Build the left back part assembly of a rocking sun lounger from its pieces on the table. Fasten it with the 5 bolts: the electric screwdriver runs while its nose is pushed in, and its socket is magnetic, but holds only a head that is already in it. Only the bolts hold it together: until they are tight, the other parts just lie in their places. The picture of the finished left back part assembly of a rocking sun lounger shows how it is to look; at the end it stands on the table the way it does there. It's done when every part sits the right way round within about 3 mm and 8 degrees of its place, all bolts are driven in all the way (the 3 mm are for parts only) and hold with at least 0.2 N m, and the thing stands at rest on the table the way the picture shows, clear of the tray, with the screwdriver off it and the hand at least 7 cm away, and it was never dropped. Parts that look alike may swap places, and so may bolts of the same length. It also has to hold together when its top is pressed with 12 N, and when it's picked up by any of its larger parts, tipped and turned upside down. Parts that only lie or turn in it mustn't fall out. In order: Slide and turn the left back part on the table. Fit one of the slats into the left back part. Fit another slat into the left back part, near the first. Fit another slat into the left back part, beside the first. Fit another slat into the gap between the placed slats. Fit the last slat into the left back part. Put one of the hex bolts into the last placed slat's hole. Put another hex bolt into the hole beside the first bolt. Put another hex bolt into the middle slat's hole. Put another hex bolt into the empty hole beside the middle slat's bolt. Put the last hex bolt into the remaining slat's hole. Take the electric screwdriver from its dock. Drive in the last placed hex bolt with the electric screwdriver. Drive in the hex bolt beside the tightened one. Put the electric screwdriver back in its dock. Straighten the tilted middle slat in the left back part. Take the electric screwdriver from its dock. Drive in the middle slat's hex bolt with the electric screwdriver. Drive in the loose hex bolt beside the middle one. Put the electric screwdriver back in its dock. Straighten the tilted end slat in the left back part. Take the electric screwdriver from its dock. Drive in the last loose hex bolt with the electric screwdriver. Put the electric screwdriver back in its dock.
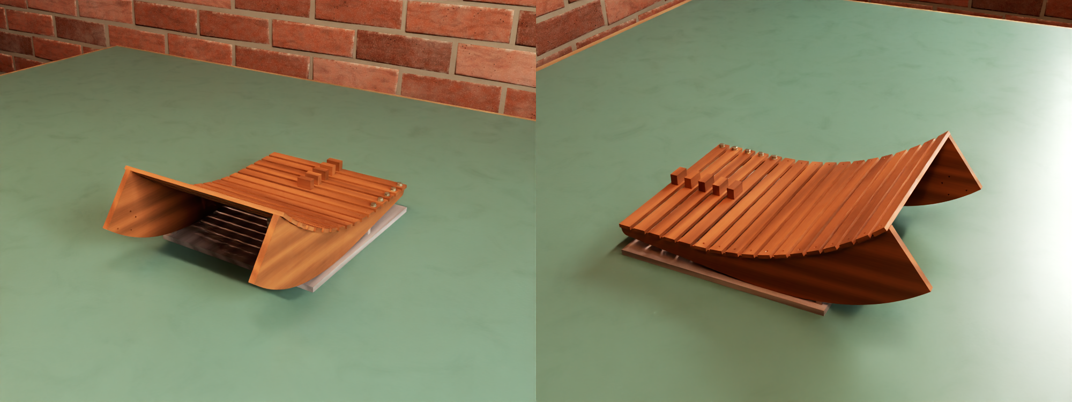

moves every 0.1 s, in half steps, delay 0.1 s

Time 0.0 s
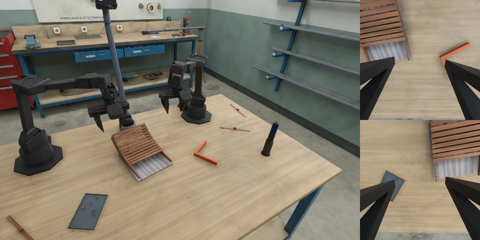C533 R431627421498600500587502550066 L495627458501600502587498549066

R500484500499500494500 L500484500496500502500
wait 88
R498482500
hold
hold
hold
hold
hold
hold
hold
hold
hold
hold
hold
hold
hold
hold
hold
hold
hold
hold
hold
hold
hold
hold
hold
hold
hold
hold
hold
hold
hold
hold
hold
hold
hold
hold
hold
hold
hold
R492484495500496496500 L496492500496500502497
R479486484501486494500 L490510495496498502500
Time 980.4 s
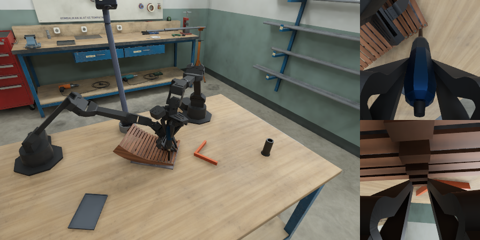C533 R500678449567573487523496597017 L490639428489598485576499435028

hold
hold
hold
hold
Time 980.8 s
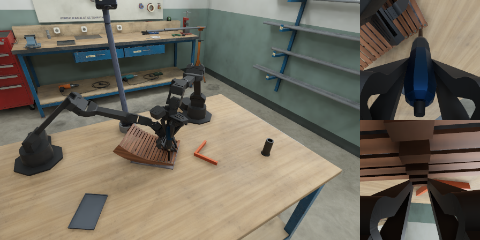C533 R500678449567573487523496597017 L490639428489598485576499435028

hold
hold
hold
hold
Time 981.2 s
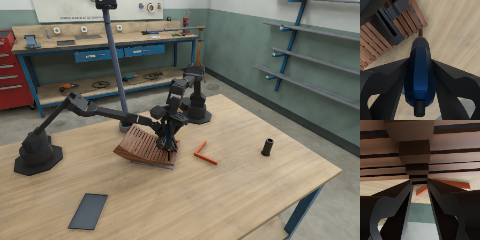C533 R500678449567573487523496597017 L490639428489598485576499435028

hold
hold
hold
hold
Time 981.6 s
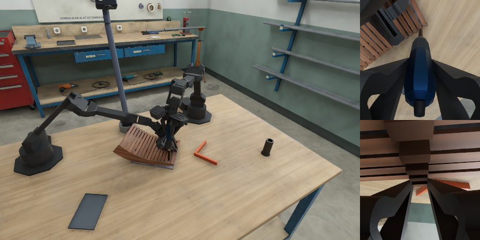C533 R500678449567573487523496597017 L490639428489598485576499435028

hold
hold
hold
hold
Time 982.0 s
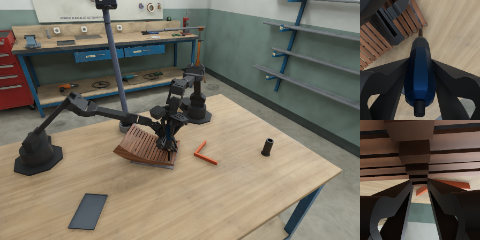C533 R500678449567573487523496597017 L490639428489598485576499435028

hold
hold
hold
hold
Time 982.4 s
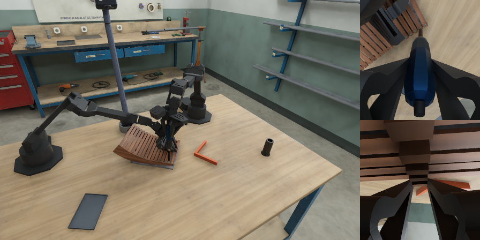C533 R500678449567573487523496597017 L490639428489598485576499435028

hold
hold
hold
hold
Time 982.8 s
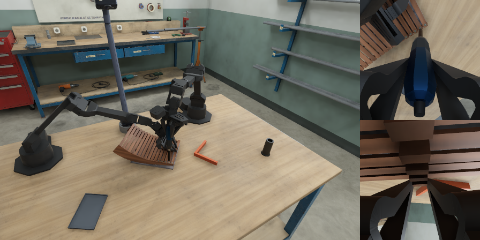C533 R500678449567573487523496597017 L490639428489598485576499435028

hold
hold
hold
hold
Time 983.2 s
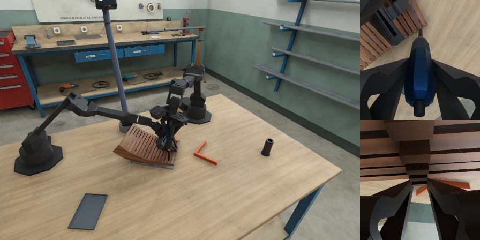C533 R500678449567573487523496597017 L490639428489598485576499435028

hold
hold
hold
hold
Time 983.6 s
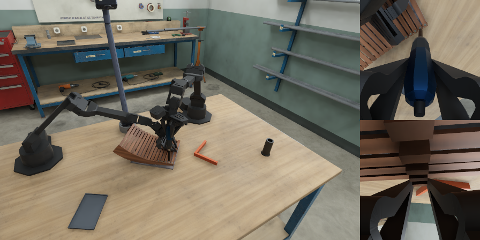C533 R500678449567573487523496597017 L490639428489598485576499435028

hold
hold
hold
hold
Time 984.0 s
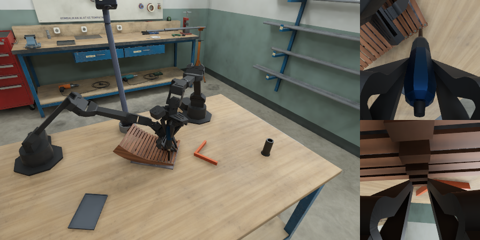C533 R500678449567573487523496597017 L490639428489598485576499435028

hold
hold
hold
hold
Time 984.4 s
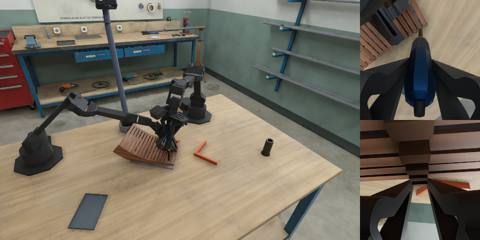C533 R500678449567573487523496597017 L490639428489598485576499435028

hold
hold
hold
hold
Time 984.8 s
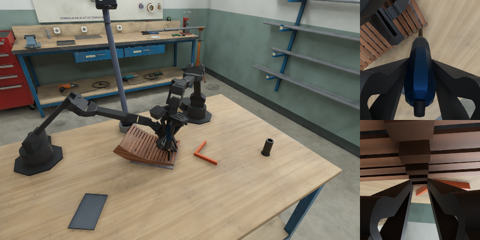C533 R500678449567573487523496597017 L490639428489598485576499435028

hold
hold
hold
hold
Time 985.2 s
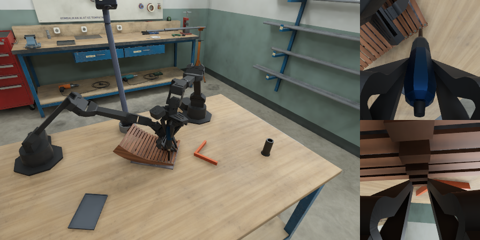C533 R500678449567573487523496597017 L490639428489598485576499435028

hold
hold
hold
hold
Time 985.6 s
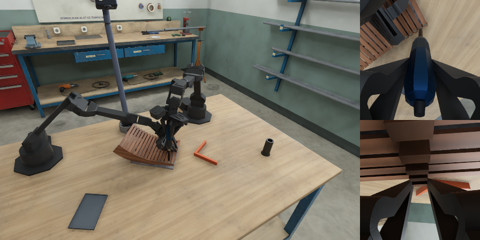C533 R500678449567573487523496597017 L490639428489598485576499435028

hold
hold
hold
hold
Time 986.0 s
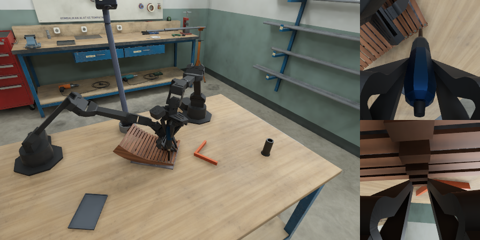C533 R500678449567573487523496597017 L490639428489598485576499435028

hold
hold
hold
hold
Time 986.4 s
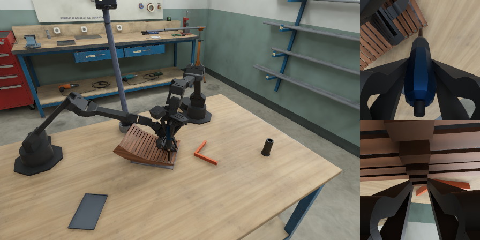C533 R500678449567573487523496597017 L490639428489598485576499435028

hold
L496470502
L495466508490500503500
L495466510
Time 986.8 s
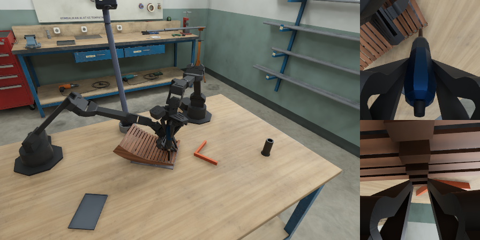C533 R500678449567573487523496597017 L490639428489598485576499435028

L495470512
hold
L495460508
hold
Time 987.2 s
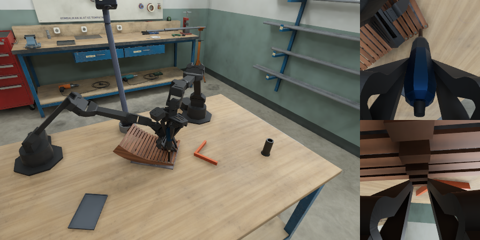C533 R500678449567573487523496597017 L490642428490598485576498435028

L496454506
hold
hold
hold
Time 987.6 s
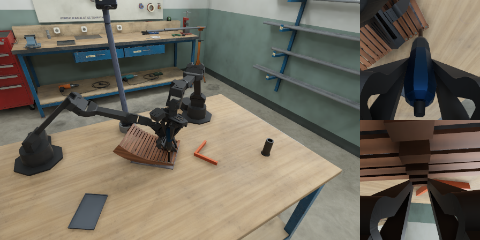C533 R500678449567573487523496597017 L490642428490598486576498435028

hold
hold
hold
hold
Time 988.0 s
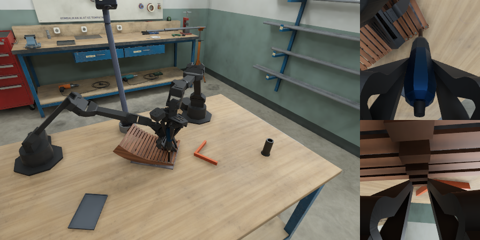C533 R500678449567573487523496597017 L490642428490598486576498435028

hold
hold
hold
hold
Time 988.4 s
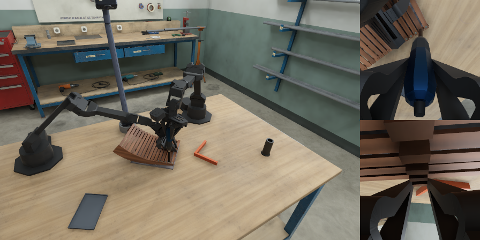C533 R500678449567573487523496597017 L490642428490598486576498435028

hold
hold
hold
hold
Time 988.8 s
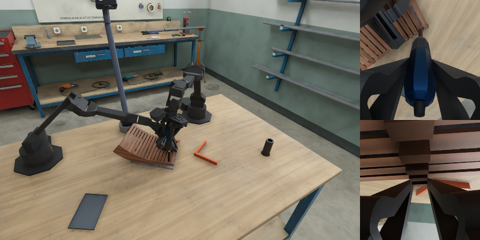C533 R500678449567573487523496597017 L490642429490598486576498435028

hold
L496458502
L498472498494500503500
L498480496496500502500
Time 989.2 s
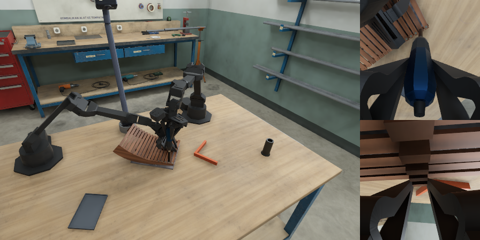C533 R500678449568573487523496597017 L490642428490598485576498435028

L500484496
L499486494
L499482494
L499482494
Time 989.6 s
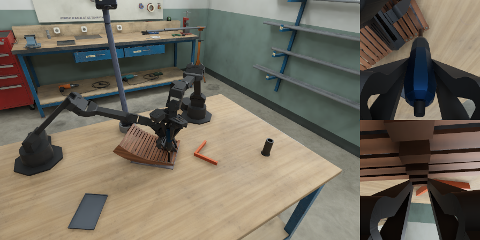C533 R500678449568573487523496597017 L490643429490599487576499435028

L498484496496500502500
L498484496
hold
hold
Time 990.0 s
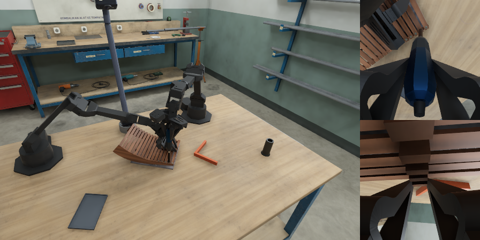C533 R500678449568573487523496597017 L490643428490599486576499435028

hold
hold
hold
hold
